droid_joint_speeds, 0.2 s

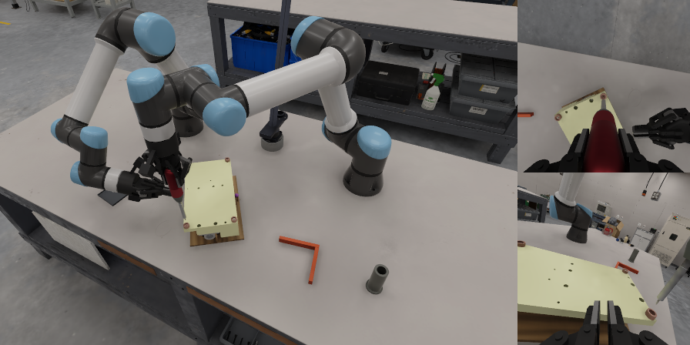R joints -6 28 102 67 31 2, 526 -131 141, -37 90 -23, 83 43 35, 8. L joints 29 25 65 91 91 39, 586 -18 306, 1 1 -100, 18 -98 0, 33. Camera 1020 485 911, -63 -35 -69, -46 89 -2

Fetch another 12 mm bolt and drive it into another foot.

[-0.11, -0.08, 0.08, 0.16, 0.20, -0.57, 0.89, -0.03, 0.00, 0.11, 0.12, -0.02, -0.03, 0.72]
